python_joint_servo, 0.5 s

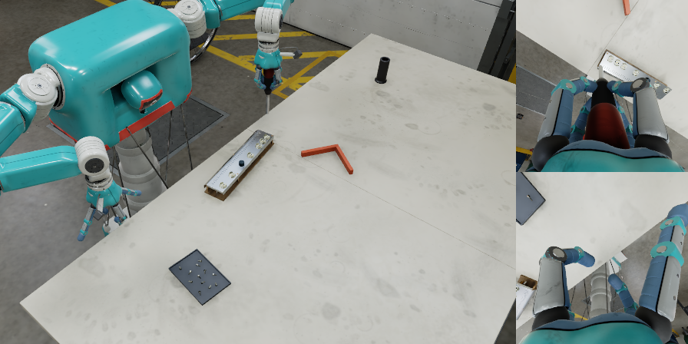R joints 59 82 -56 133 -90 86 61, 336 -314 141, 0 0 -100, -100 -6 0, 30, tips 0 -22 111, 95 0 110, 0 22 111, -95 0 110. L joints 77 84 -57 129 -75 93 56, 347 306 236, 0 1 -100, 99 -13 0, 22, tips 0 19 120, 18 0 120, 0 -17 120, -18 0 120. Torso joints 395. Base. Camera 1141 -686 1091, -46 55 -70, 76 65 0
right.servo_j([1.024, 1.435, -0.969, 2.319, -1.578, 1.502, 1.062])
right.gripper.move(0.030)
right.move_thumb(0.000, -0.022, 0.111)
right.move_index(0.095, 0.000, 0.110)
right.move_middle(0.000, 0.022, 0.111)
right.move_ring(-0.095, 0.000, 0.110)
left.servo_j([1.337, 1.472, -0.991, 2.250, -1.311, 1.627, 0.979])
left.gripper.move(0.022)
left.move_thumb(0.000, 0.019, 0.120)
left.move_index(0.018, 0.000, 0.120)
left.move_middle(0.000, -0.017, 0.120)
left.move_ring(-0.018, 0.000, 0.120)
torso.move(0.395)
base.move(0.000, 0.000, 0.000)

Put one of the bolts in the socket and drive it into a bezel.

right.servo_j([1.029, 1.417, -0.972, 2.306, -1.579, 1.511, 1.057])
right.move_thumb(0.000, -0.021, 0.111)
right.move_index(0.097, 0.000, 0.108)
right.move_ring(-0.097, 0.000, 0.108)
left.servo_j([1.333, 1.477, -0.989, 2.243, -1.306, 1.630, 0.974])
left.gripper.move(0.007)
left.move_thumb(0.000, -0.001, 0.107)
left.move_index(-0.008, 0.003, 0.102)
left.move_middle(-0.002, 0.006, 0.105)
left.move_ring(0.009, 0.004, 0.102)
base.move(0.024, -0.001, 0.025)
